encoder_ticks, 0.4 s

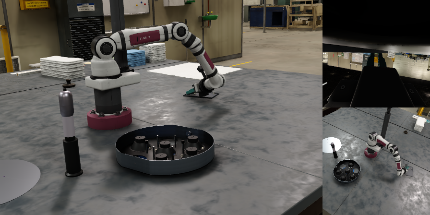R joints -71 77 70 49 88 8, -61 507 17, -89 24 -38, -26 -97 0, 10. Camera 1169 -741 435, -73 63 -27, 66 75 -5
1243,2923,2850,2602,3046,2143,10

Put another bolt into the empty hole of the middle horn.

1243,2929,2845,2602,3047,2141,7
